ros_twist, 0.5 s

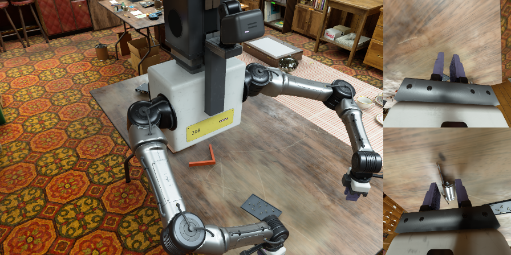R 454 -8 43, 1 -1 -100, -100 -3 -1, 35. L 480 380 158, 0 0 -100, 74 -68 0, 17. Base. Camera 796 -517 1083, -67 41 -62, 54 84 -2

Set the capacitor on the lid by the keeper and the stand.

right_twist: {linear: {x: 0.000, y: -0.001, z: -0.040}, angular: {x: 0.02, y: -0.02, z: 0.00}}
right_gripper: {position: 0.035}
left_twist: {linear: {x: 0.000, y: 0.000, z: 0.000}, angular: {x: 0.00, y: 0.00, z: 0.00}}
left_gripper: {position: 0.017}
cmd_vel: {linear: {x: 0.000, y: 0.000}, angular: {z: 0.000}}
